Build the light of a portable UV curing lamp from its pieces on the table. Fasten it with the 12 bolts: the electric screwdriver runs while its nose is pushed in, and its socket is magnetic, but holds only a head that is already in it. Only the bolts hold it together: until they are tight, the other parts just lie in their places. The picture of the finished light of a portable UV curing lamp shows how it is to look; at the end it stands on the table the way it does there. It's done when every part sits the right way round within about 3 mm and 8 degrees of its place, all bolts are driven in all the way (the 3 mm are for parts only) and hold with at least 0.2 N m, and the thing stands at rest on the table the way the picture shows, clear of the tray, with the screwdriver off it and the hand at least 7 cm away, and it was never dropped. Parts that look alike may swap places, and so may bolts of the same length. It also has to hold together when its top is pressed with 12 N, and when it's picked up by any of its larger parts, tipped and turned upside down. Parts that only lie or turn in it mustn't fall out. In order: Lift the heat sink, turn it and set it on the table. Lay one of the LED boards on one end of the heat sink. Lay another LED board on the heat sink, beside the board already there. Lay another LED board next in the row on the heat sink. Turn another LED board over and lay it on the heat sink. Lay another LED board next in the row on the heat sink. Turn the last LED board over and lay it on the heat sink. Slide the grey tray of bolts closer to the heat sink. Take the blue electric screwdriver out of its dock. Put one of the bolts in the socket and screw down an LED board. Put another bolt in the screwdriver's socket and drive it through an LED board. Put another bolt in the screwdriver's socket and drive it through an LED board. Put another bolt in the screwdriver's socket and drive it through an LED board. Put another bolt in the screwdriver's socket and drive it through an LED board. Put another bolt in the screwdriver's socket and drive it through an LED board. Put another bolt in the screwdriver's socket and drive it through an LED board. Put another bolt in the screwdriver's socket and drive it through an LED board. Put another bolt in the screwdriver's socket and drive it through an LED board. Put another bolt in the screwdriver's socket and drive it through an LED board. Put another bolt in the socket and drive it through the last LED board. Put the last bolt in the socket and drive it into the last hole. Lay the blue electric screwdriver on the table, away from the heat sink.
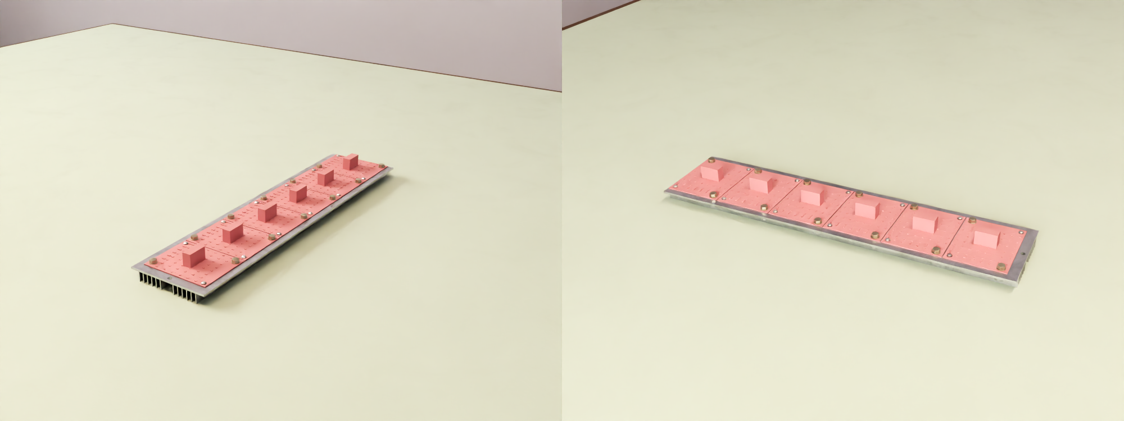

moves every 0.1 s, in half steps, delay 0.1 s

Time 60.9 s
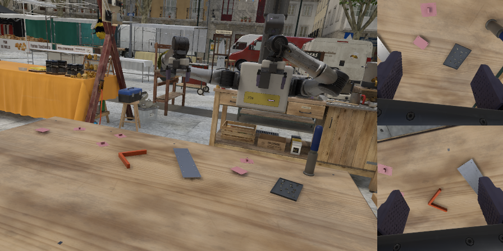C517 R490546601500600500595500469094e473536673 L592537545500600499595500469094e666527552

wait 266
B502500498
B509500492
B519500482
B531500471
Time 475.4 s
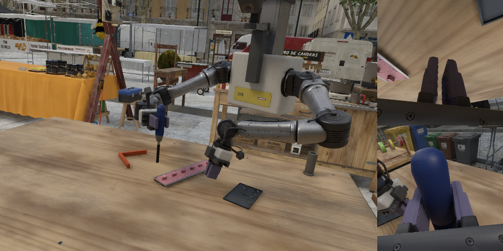C517 R482569478550499413413498450031e469570599 L529613467474595483539494408010e618555452

L556502479518390491500
L557502482513390493500
L557502482508390493500e521510499
L558500485501390494500
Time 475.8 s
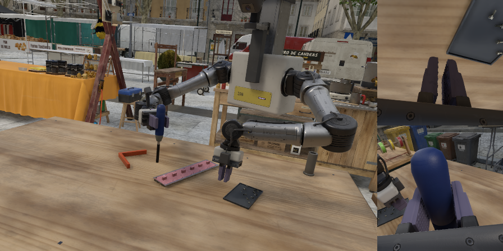C517 R482569478550499413413498450031e469570599 L541613463493598482593500462010e623558453

L558498483497388494500
L558498483492390494500
L558500483489390492500e520506501
L556504484483394493500
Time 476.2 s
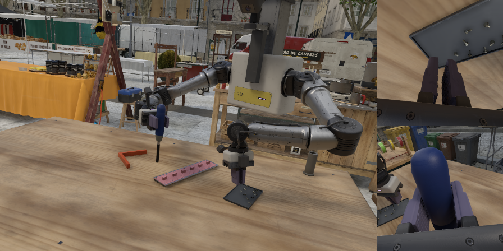C517 R482569478550499413413498450031e469570599 L554613459513597481591496540010e628561453

L549512485480404494500
L540528487487436495500
L531540489
L519540490498496499500
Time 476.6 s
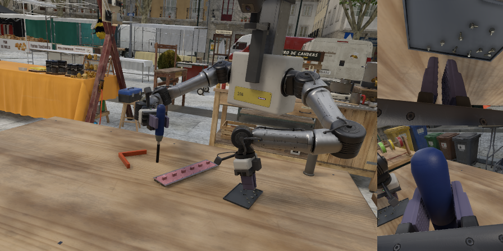C517 R482569478550499413413498450031e469570599 L564617456527595483555499584010e631563454

L511532492
L505516496
hold
L500500500
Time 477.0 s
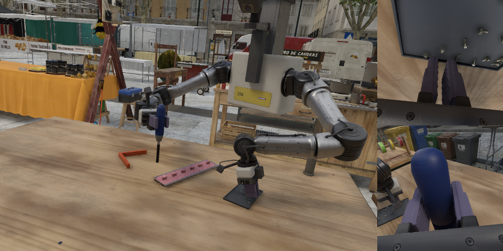C517 R482569478550499413413498450031e469570599 L566622455527595483555499583010e634566455

hold
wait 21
L500502500
L503506499
L504512497
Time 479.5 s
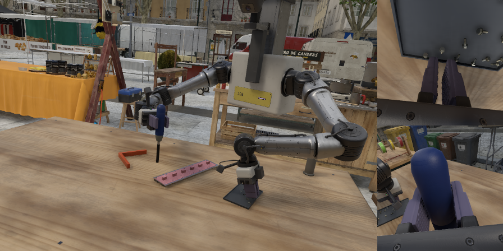C517 R482569478550499413413498450031e469570599 L566622455527595483555499583010e634566455

L504514497
L504514497
L504510497
L502506496
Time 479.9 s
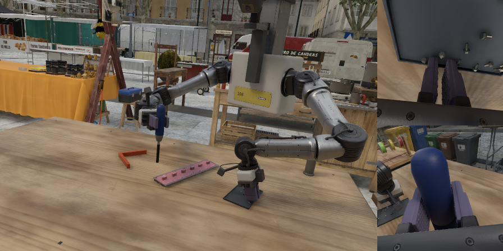C517 R482569478550499413413498450031e469570599 L567625455527595483555499583010e635567455

L501504498
L498504499
hold
L500502500500500500497
hold
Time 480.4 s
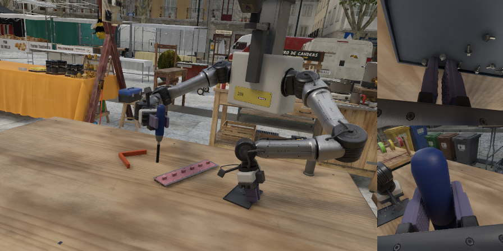C517 R482569478550499413413498450031e469570599 L567626454527595483555499583010e635567455

hold
L500502500500500500509
L500502500500500500497
hold
hold
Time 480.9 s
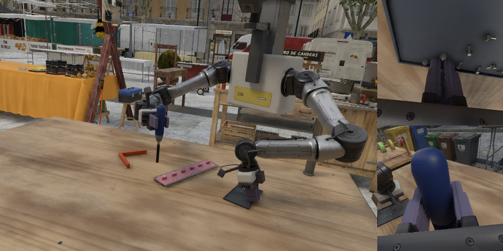C517 R482569478550499413413498450031e469570599 L567626454527595483555499583008e635567455

hold
hold
hold
hold
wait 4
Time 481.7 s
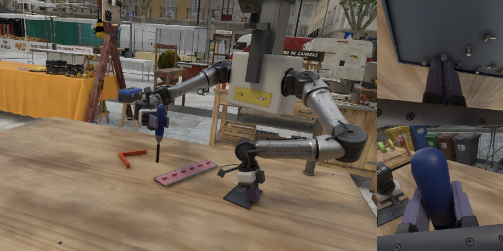C517 R482569478550499413413498450031e469570599 L567626454527595483555500583003e635567455

hold
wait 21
R504496500 L500500500500504500500
R521484499 L500494500504518500500e505486496
R541468499501502498500 L500482500506536501500
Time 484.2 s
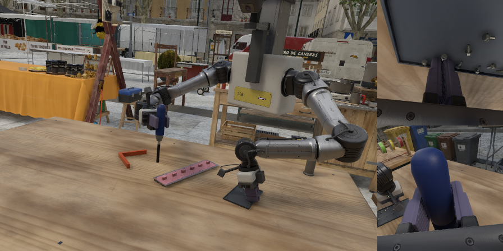C517 R482569478550499413413498450031e469570599 L567626454527595482557499582003e635567455

R563448497 L499468497510562503500
R573438495501502498500 L498460499512586502500
R562444494 L496456500512600502500
R541460494 L491454500508606502500e529458488
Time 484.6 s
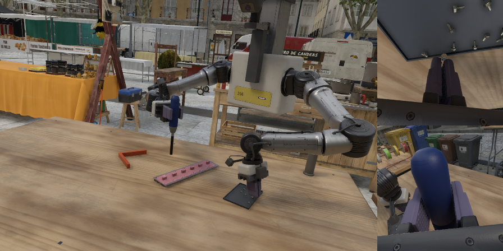C517 R495559477549499413413500451031e466564599 L567619454516596479589495545003e639562453

R519480499 L487458504504606500500
L480462508498608499500
L472472510494608499500
L466480514490608497500e500478496
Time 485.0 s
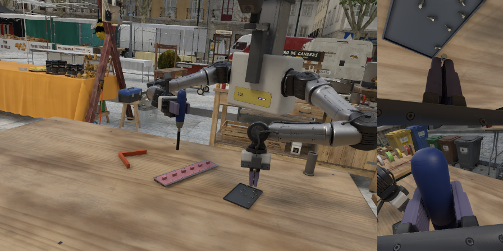C517 R499555477549499413413500451031e465559598 L563611456497597475595495470003e644554452

R501498498498502499500 L459486517486606497500
L454490519481606497500
R500500500500500500500 L450494522477606497500
L450496522473604495500e475486496
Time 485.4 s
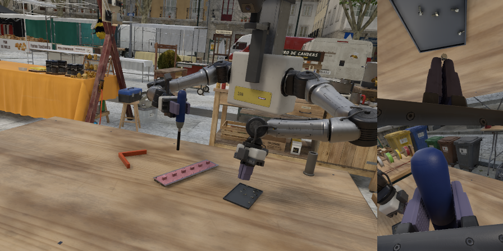C517 R499555477548498412412500452031e465560598 L555608460479594473548486413003e642551451

L448496522467604494500
L446496521463602494500
L450496522458600494500e469486495
L452496522455598495500
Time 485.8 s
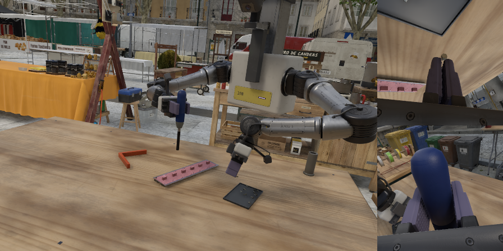C517 R499555477548499412412500452031e465560598 L544608465463589473477463410003e637549450

L450494522451596495500
L449492521446592495500
L449494521442590495500e458474498
L452496522440588494500
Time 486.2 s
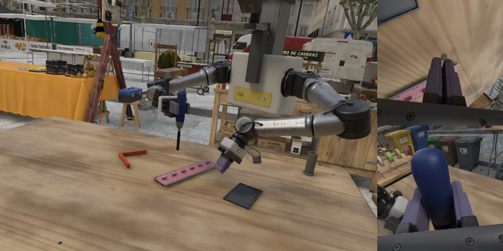C517 R499555477548499412412500452031e465560598 L534607469447581473429441463003e630546449

L451494524436586494500
L451496524431582493500
L450496523427580493500
L450494522425576492500
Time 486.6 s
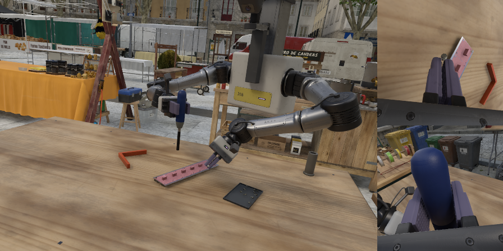C517 R499555477548499412412500452031e465560598 L524606474434571473425446539003e620540449

L451494520422572493500e438466511
Re498494499 L450494519424566494500
L447498520437552496500
L441496519454536498500
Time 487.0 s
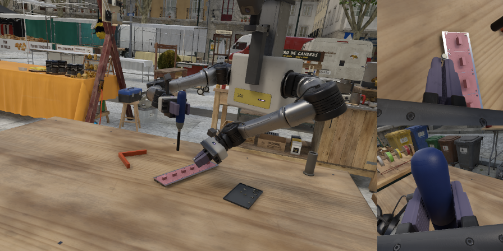C517 R499555477548498412412500452031e465560598 L514605478424559473457486589003e607534452

L442508517477518497500
L447502515
L460502511
L474502507
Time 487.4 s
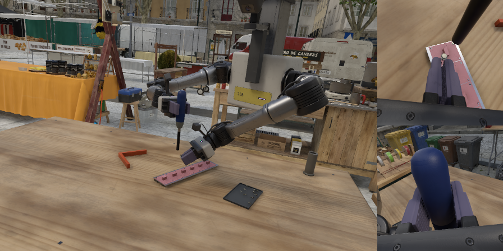C517 R499555477548499412412500452031e465559598 L502606481422556474468500595003e594532456

hold
hold
hold
hold
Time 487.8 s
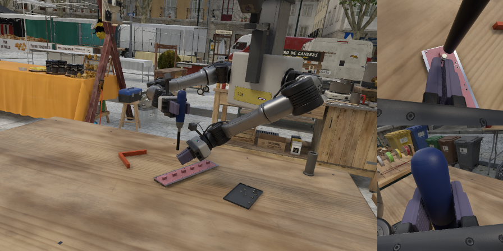C517 R499555477548499412412500452031e465559598 L500606481422556474468500595003e591532458

L498500499
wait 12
R500500500
R498510504
R497520505
R497522505
